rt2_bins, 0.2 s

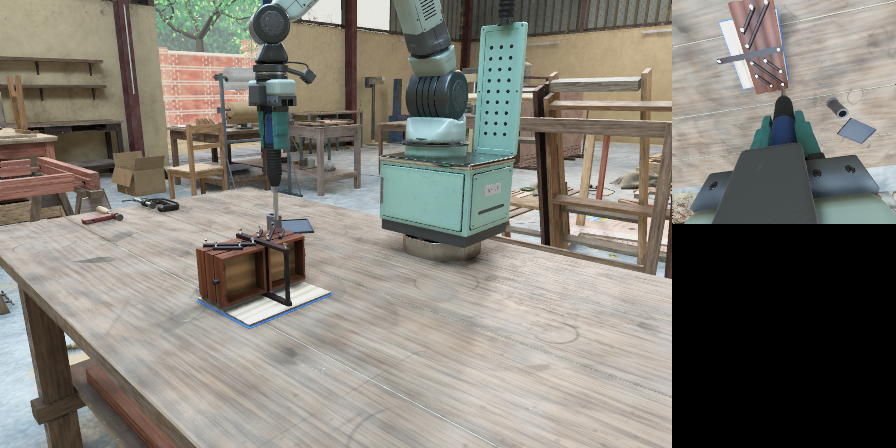R 409 -145 292, 0 0 -100, 2 -100 0, 31. Camera 1030 668 389, -68 -69 -26, -71 70 -1

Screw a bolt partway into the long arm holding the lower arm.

0 133 125 129 128 128 128 254
